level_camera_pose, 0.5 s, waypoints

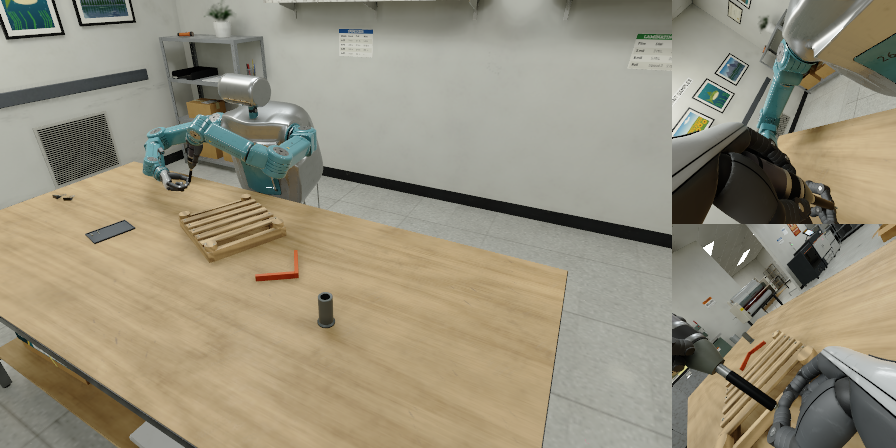R -599 652 1513, 99 16 0, -3 21 -98, 0, tips 17 40 106, 19 53 108, 7 45 62. L -564 542 1491, -34 93 12, 39 26 -88, 25, tips 19 -27 124, 23 -67 124, 6 -67 124. Base. Camera 761, -1 49 87, 100 2 0
R350663628599516500497521402000t500500500i500500500m500500500 L359636623466593512539526412025t500500500i500500500m500500500 B500500500

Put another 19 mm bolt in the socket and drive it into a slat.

R350663628599517500497521402000t501504498i501495497m500500501 L359636623470594515584533458010t502468487i498518494m500514494
